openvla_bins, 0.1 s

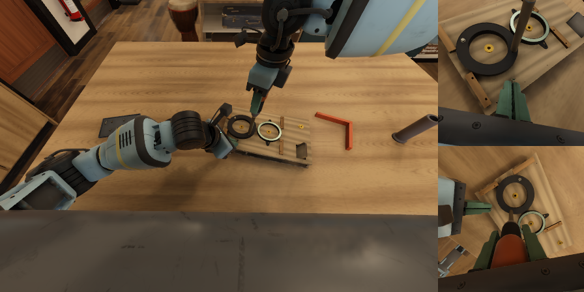R 106 -116 419, -1 51 86, 52 -74 44, 37. L 48 -9 516, 56 12 82, 50 74 -45, 2. Base. Camera 486, 0 -51 -86

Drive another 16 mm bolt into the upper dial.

128 128 128 128 128 128 0 128 128 128 128 128 128 0 128 128 128
